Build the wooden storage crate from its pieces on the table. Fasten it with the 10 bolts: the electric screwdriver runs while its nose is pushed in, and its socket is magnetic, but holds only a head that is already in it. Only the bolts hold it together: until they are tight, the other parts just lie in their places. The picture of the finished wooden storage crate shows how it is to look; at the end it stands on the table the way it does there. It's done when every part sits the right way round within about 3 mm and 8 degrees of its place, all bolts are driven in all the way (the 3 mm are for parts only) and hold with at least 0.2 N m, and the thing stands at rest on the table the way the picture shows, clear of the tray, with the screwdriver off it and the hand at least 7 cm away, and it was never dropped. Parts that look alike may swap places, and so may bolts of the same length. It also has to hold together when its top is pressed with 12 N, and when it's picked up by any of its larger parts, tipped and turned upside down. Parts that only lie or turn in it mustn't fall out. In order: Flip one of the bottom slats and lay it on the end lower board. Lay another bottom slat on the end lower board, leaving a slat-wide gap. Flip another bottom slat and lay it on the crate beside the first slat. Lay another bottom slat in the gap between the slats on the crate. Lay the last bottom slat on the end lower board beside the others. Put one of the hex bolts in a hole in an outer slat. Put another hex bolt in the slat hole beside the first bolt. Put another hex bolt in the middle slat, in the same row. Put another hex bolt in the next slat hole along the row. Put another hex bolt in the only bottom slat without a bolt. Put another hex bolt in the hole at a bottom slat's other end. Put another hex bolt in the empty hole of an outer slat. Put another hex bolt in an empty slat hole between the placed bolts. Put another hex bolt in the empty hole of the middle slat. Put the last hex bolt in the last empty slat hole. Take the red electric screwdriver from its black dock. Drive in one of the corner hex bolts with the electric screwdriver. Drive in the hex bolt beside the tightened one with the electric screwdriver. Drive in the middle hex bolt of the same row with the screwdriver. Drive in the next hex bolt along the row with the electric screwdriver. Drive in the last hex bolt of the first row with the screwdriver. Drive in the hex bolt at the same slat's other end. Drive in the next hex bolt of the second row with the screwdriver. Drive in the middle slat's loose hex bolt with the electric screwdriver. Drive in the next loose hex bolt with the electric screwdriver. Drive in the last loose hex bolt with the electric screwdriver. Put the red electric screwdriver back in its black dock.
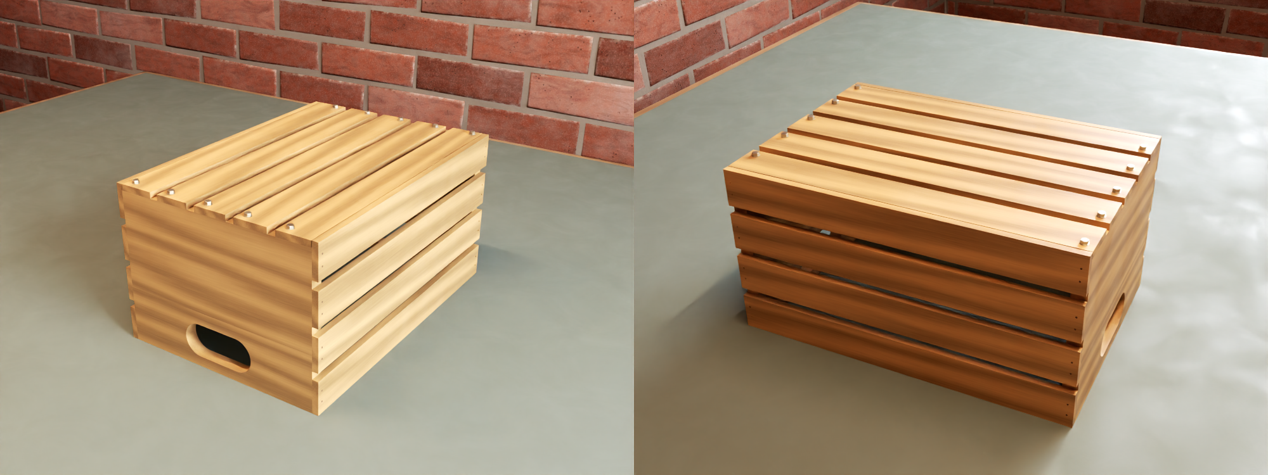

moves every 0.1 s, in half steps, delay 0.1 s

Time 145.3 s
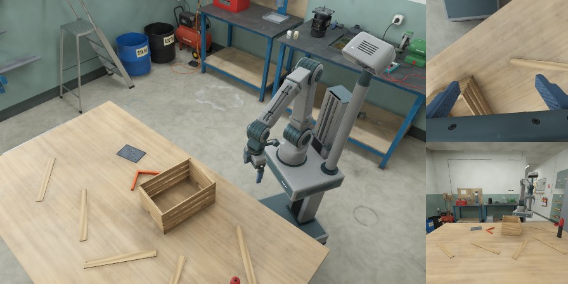C544 R545763477500600500535500406110e600674539

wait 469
B499500498
R496500504500502500500 B495500492
R490500510500504500500 B490500482
R484500520500506500500 B484500470
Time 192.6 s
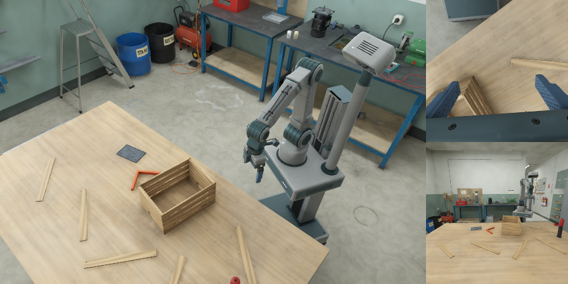C544 R544763481500600500531500405110e601674540

R478500529500508500500 B479501460
R476500532500510500500 B474501452
R478498532500510500500 B470502444
R484498526500508500500 B465502438
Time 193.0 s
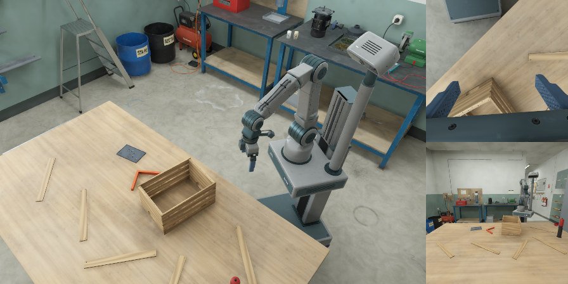C544 R541763499500600500514500401110e609674547

R487498526500508500500 B461503430
R490500526500508500500 B458503426
R492500526500506500500 B456503420
R494500521500504500500 B454504418
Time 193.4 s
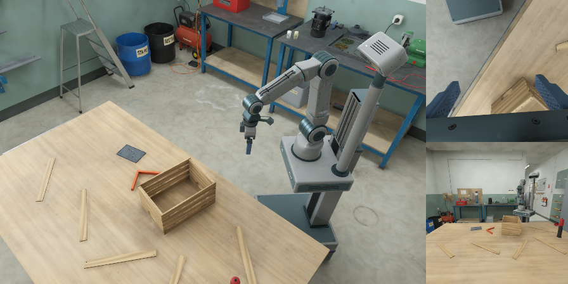C544 R546763527500600500488500401110e623674555

R496500519501504501500 B452504414
R498500514501504501500 B451504412
R499500510 B451504413
R499498504500502500500 B452504413
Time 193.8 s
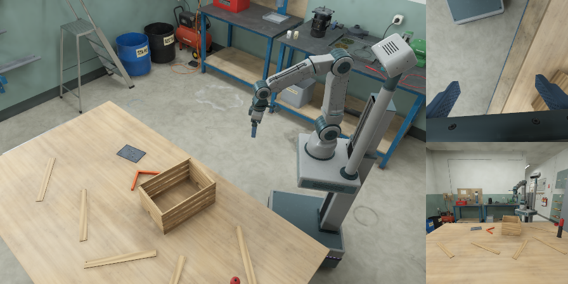C544 R563763558500600501459501409110e643674560

R500500500 B453504415
R500500494 B455504419
R500500489500496500500 B457504424
R495500485 B460503430
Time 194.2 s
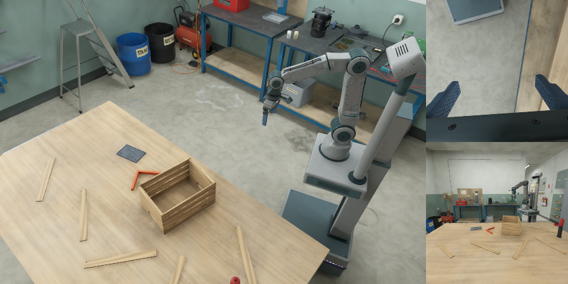C544 R583763575500600500440500420110e662674560

R494500480500494500500 B463503436
R492500476500494500500 B467502443
R492500476500494500500 B472502450
R491500472500494500500 B477502460
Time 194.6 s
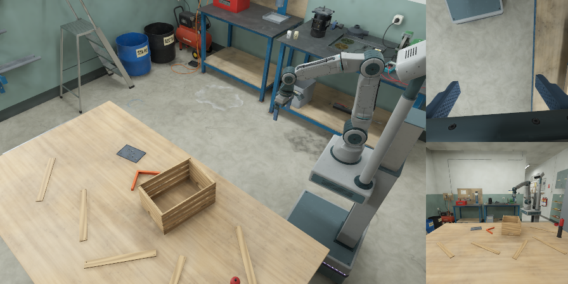C544 R596763579500600500432500427110e675674556

R488500469500492500500 B482501467
R488500469500492500500 B487501477
R486500468500490500500 B493501487
R486502468500490500500 B499501494
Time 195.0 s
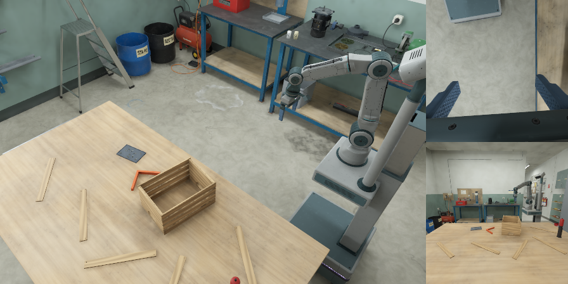C544 R600763576500600501432500427110e680674554

R489502471500492500500 B505501498
R492500479500496500500 B511501498
B517501497
R497500497 B523501496
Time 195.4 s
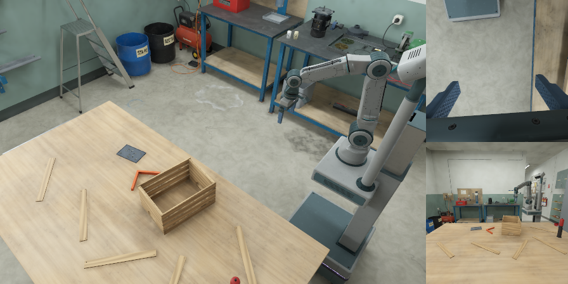C544 R595763574500600501434501425110e676674555

B529500495
R500500503 B535500494
R500500506 B541500494
B546500494
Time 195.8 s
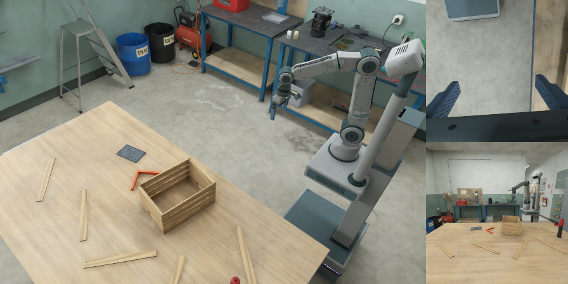C544 R586763583500600501434500425110e666674564

B551500494
B555499494
B560499495
B564499495
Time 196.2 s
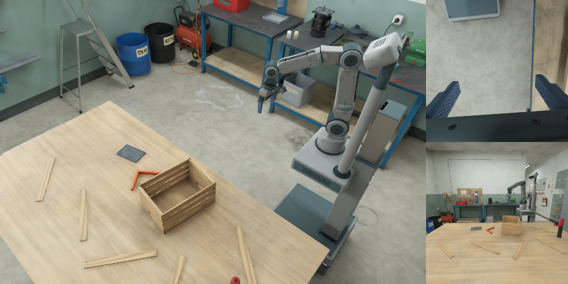C544 R569763598500600501434500425110e650674578

R500500500 B568499497
B571499497
R501500499500498500500 B573499498
R500502497 B575499499
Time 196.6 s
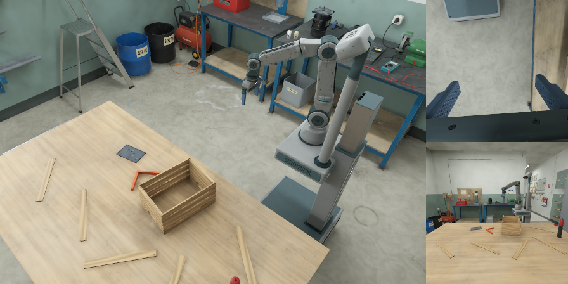C544 R548763617500600501434500425110e629674597

B577499499
R499500499 B579499500
B580499500
R499500499 B581499501
